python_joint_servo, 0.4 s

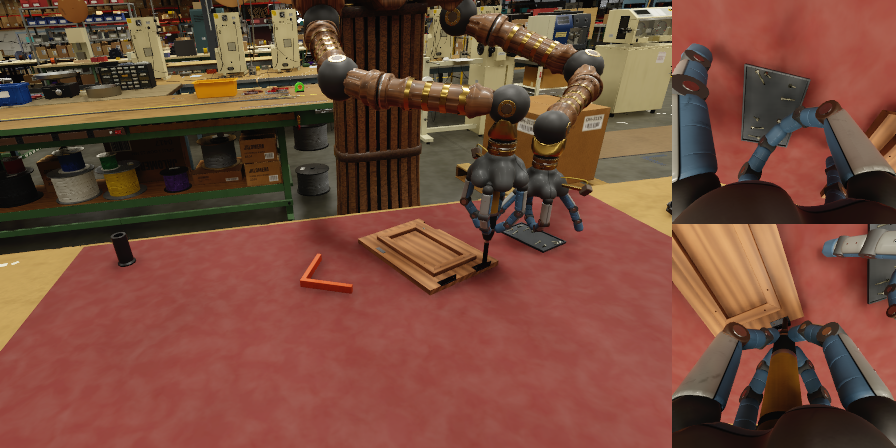R joints 9 74 -87 63 75 -87 10, 781 39 129, -3 -2 -100, 71 70 -4, 25, tips 0 -22 178, 23 -2 178, 3 22 178, -21 2 179. L joints 47 70 -103 94 69 -79 -143, 682 232 41, -1 -1 -100, 97 -23 0, 0, tips 0 7 162, 124 0 173, 0 -7 162, -124 0 173. Torso joints 361. Base. Camera 1595 -454 589, -89 13 -44, 17 98 -5
right.servo_j([0.155, 1.295, -1.518, 1.096, 1.315, -1.522, 0.166])
right.gripper.move(0.025)
right.move_thumb(0.000, -0.022, 0.178)
right.move_index(0.023, -0.002, 0.178)
right.move_middle(0.003, 0.022, 0.178)
right.move_ring(-0.021, 0.002, 0.179)
left.servo_j([0.826, 1.221, -1.791, 1.638, 1.203, -1.384, -2.489])
left.gripper.move(0.000)
left.move_thumb(0.000, 0.007, 0.162)
left.move_index(0.124, 0.000, 0.173)
left.move_middle(0.000, -0.007, 0.162)
left.move_ring(-0.124, 0.000, 0.173)
torso.move(0.361)
base.move(0.000, 0.000, 0.000)

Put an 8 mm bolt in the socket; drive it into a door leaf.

right.servo_j([0.148, 1.285, -1.521, 1.077, 1.314, -1.516, 0.156])
right.gripper.move(0.010)
right.move_thumb(0.000, 0.005, 0.161)
right.move_index(-0.014, 0.000, 0.153)
right.move_middle(0.000, -0.015, 0.152)
right.move_ring(0.017, 0.000, 0.151)
left.servo_j([0.824, 1.221, -1.790, 1.634, 1.205, -1.384, -2.492])
left.move_thumb(0.000, 0.006, 0.160)
left.move_index(0.123, 0.000, 0.173)
left.move_middle(0.001, -0.004, 0.160)
